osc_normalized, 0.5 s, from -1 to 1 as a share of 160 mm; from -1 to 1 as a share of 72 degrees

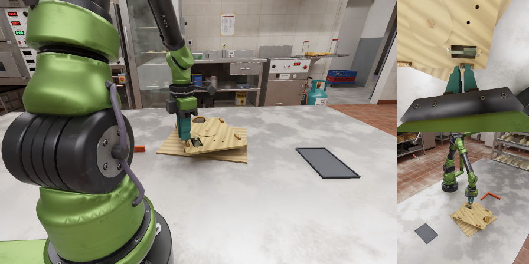R 337 -93 66, -1 0 -100, -91 -42 1, 12. Camera -174 -122 314, 90 -2 -43, -3 -100 -1

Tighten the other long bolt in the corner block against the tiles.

[-0.005, -0.004, -0.035, 0.000, -0.001, 0.003, 0.81]
